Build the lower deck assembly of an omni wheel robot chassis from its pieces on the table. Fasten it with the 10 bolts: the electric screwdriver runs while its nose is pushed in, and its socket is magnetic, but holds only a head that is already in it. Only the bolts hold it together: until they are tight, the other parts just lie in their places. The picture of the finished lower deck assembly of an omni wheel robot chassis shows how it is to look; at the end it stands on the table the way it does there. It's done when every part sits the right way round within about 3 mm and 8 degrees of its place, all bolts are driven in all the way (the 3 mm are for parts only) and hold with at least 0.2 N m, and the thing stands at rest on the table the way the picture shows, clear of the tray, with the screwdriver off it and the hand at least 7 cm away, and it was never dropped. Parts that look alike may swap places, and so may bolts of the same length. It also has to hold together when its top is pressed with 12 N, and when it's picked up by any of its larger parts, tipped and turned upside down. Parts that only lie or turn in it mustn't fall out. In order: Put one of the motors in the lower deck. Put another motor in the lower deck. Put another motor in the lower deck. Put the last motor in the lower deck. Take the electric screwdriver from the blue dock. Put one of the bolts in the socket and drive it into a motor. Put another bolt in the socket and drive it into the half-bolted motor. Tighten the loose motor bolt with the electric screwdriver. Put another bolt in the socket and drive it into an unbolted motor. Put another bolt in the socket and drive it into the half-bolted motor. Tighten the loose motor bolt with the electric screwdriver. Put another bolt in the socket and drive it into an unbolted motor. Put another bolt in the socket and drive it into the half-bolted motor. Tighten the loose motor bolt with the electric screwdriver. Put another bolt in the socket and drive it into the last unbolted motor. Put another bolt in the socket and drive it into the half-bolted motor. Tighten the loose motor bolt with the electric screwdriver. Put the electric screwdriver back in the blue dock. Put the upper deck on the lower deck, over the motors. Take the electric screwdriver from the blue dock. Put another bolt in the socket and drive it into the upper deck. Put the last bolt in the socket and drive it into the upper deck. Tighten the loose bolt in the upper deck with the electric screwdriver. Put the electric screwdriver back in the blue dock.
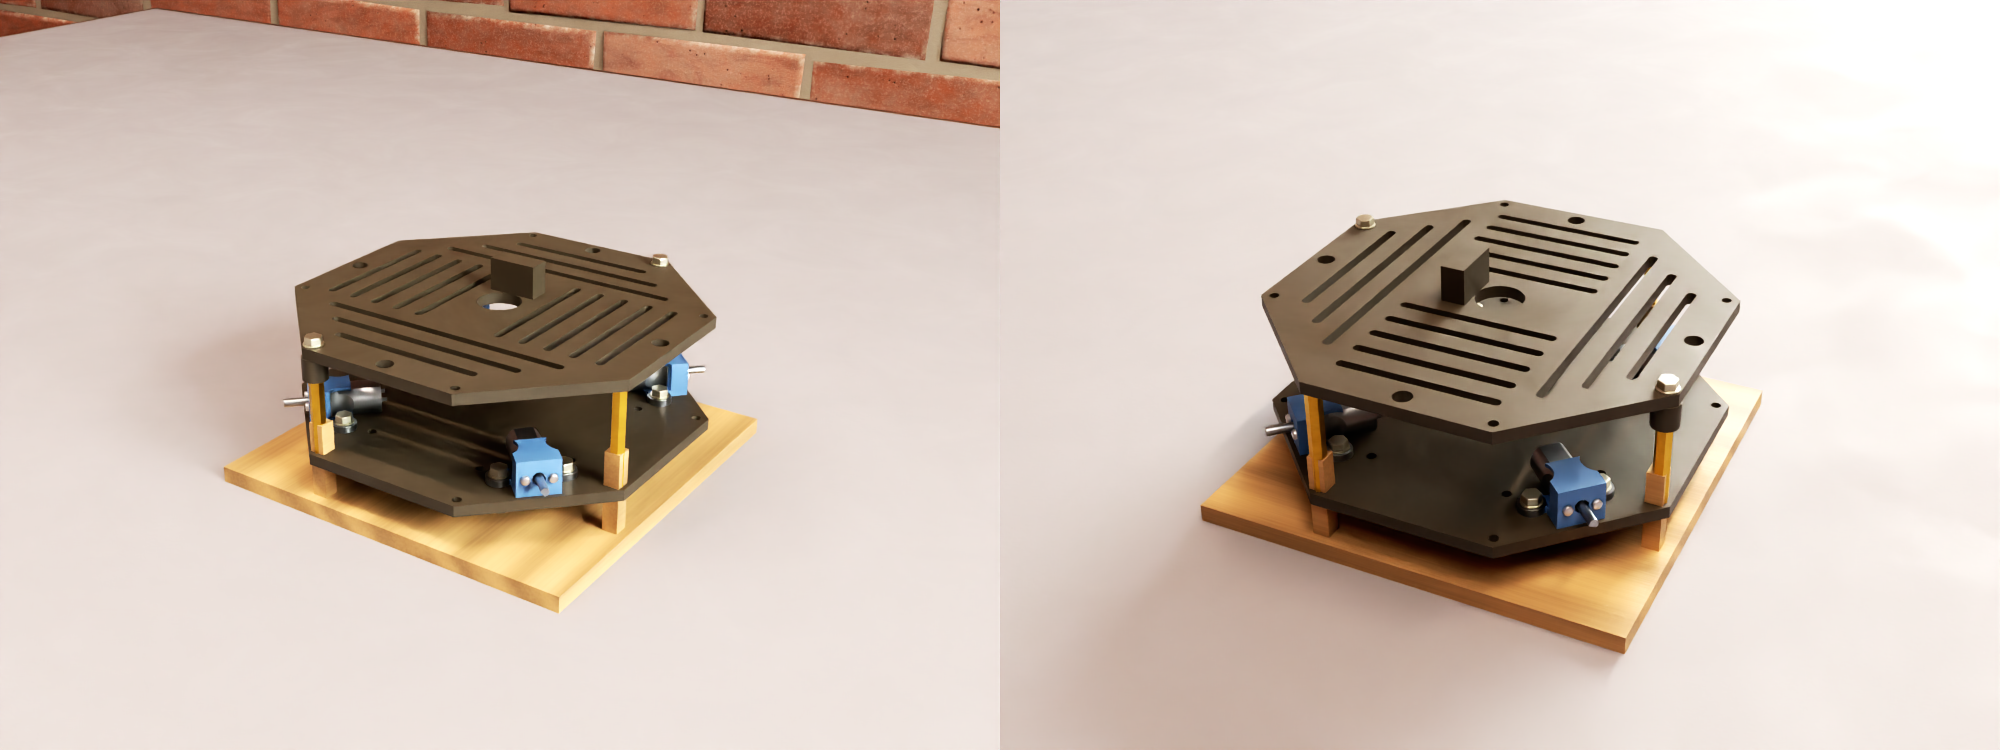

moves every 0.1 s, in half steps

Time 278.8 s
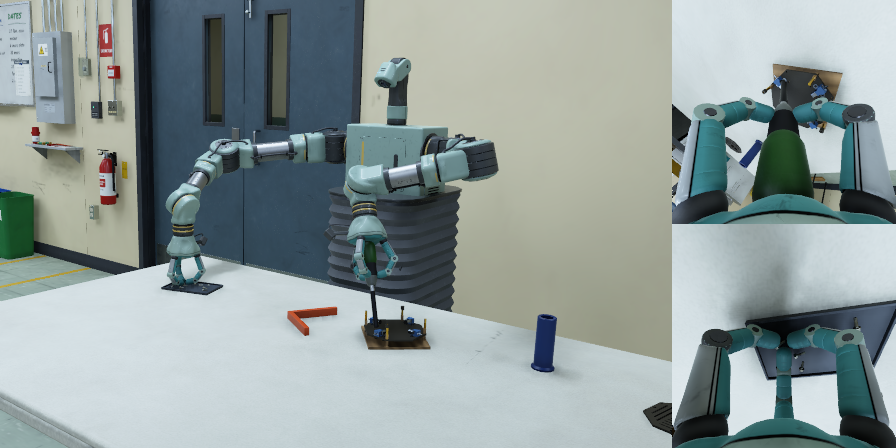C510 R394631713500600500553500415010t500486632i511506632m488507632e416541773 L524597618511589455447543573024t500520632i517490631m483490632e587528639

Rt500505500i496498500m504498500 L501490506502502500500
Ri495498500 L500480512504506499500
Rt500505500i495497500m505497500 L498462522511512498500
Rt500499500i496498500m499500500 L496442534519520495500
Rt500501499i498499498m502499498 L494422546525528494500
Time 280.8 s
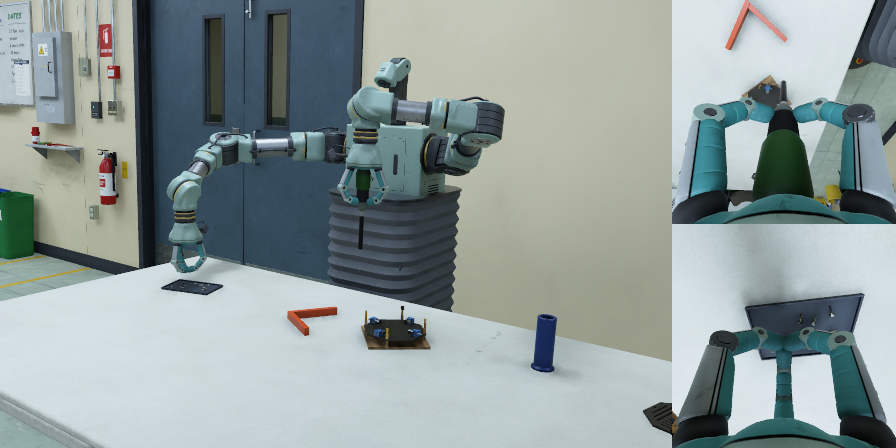C510 R397620711503600497558495419000t500492632i506504632m493504632e415535776 L519557644499600501501499600024t500520632i517490631m483490632e590506642

R591464449475446479500
R602468441470438476500 Li478513481
R611474439467436478500
R611476437463434479500 L502496502
R613476435459436480500
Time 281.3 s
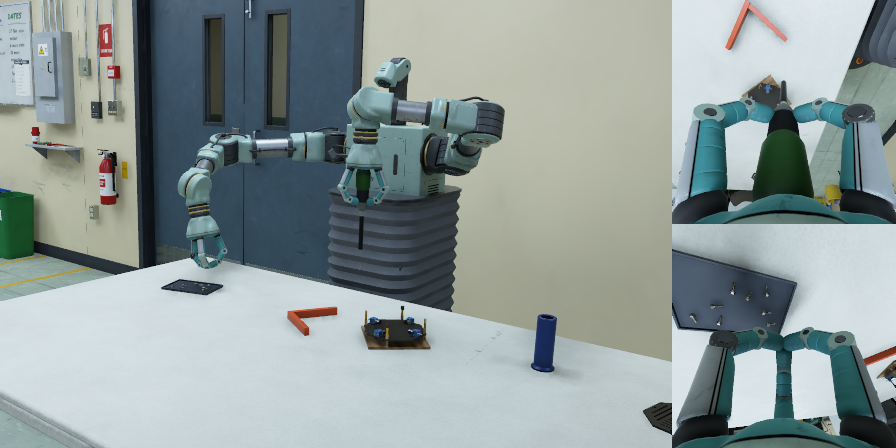C510 R417615699522596483583472451000t500492632i506504632m493504632e415536776 L519557644499600501501499600024t500519632i517490631m483490632e590506642

R616476434457436482500
R617478436454438484500
R619478436452438485500
R619480438448440486500e511540474
R619478436445444490500
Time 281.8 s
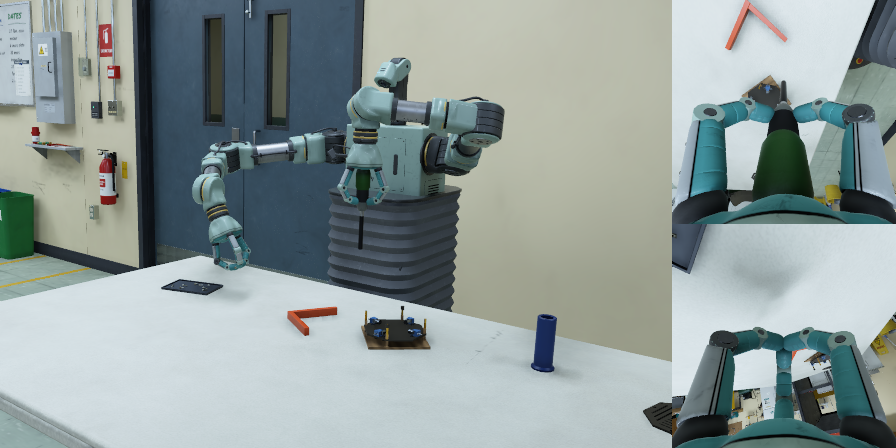C510 R440611685543585468589455501000t500492632i506504632m493504632e416543773 L519557644499600501501499600024t500519632i517490631m483490632e590506642

R619478438443446492500
R617478438440448493500
R617478438438450495500
R617476436436454496500m506497496
R617476436433456498500
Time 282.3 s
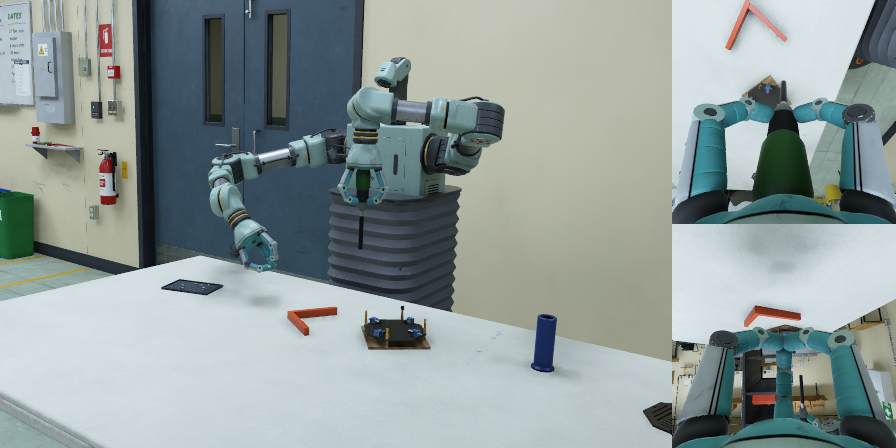C510 R464606672560567456578462549000t500492632i506504632m493504632e420553767 L519557644499600501501499600024t500519632i517490631m483490632e590505642

R617478438431460500500
R619478438431462500500
R623478439429466501500
R621476437426470503500
R619478436424472503500
